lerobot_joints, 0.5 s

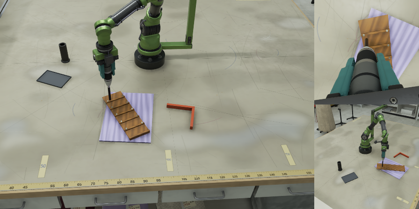R joints -18 29 -65 96 2 86 -103, 358 -206 196, 0 0 -100, -42 91 0, 37. Camera 1506 -98 1079, -73 7 -68, 8 100 2
{"j1.pos": -18.3, "j2.pos": 29.2, "j3.pos": -65.0, "j4.pos": 95.7, "j5.pos": 2.4, "j6.pos": 86.4, "j7.pos": -102.8, "grip.pos": 39}

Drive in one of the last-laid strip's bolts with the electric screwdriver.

{"j1.pos": -16.9, "j2.pos": 29.3, "j3.pos": -64.7, "j4.pos": 96.1, "j5.pos": 2.8, "j6.pos": 85.7, "j7.pos": -103.8, "grip.pos": 0}
